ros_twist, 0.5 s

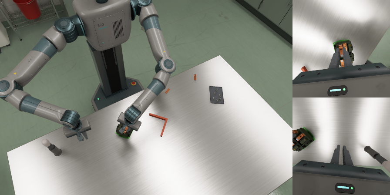R 546 -405 150, -1 0 -100, -11 -99 0, 13. L 593 -163 97, -18 -15 -97, -77 -59 24, 14. Base. Camera 1089 -296 1293, -46 25 -85, 48 88 0

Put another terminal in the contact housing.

right_twist: {linear: {x: 0.000, y: 0.000, z: 0.000}, angular: {x: 0.00, y: 0.00, z: 0.00}}
right_gripper: {position: 0.013}
left_twist: {linear: {x: 0.005, y: 0.000, z: -0.022}, angular: {x: 0.00, y: 0.05, z: 0.02}}
left_gripper: {position: 0.010}
cmd_vel: {linear: {x: 0.000, y: 0.000}, angular: {z: 0.000}}
